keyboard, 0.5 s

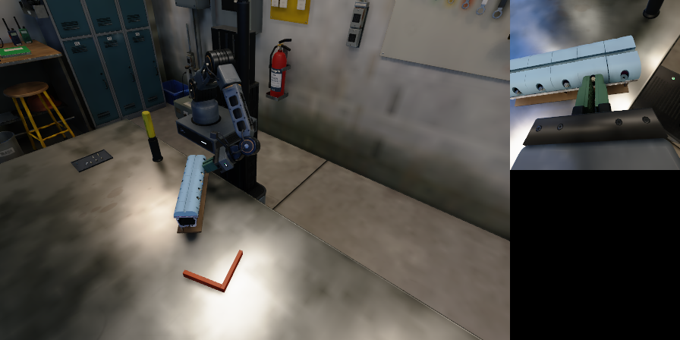R -174 620 806, -87 49 -5, -5 0 100, 6. Base. Camera 1476, 1 62 79, 100 -2 0

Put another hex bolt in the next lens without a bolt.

> a1 w2 x6
